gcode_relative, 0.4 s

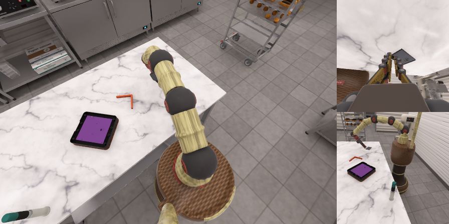R 607 -290 65, -55 -16 -82, 32 -95 -3, 8. Base. Camera 33 146 995, 37 -30 -88, -62 -78 0

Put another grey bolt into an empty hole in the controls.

G91 G1 X9.4 Y89.5 Z28.3 A5.3 B-6.9 C4.0 S5.1
